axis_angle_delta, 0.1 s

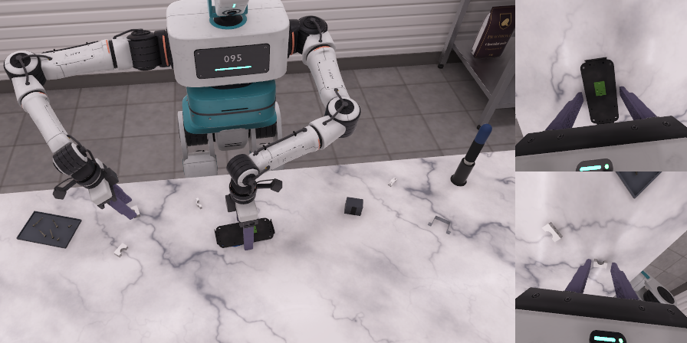R 361 -339 794, -9 33 -94, -97 -26 0, 48. L 479 -21 773, 0 0 -100, 100 7 0, 88. Base. Camera 1164 -101 1821, -65 11 -76, 16 99 0

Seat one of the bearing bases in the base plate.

right position: 0.2 0.0 -1.0; rotation: -0.03 -0.05 -1.00 0.4
base: 0.0 0.0 0.0
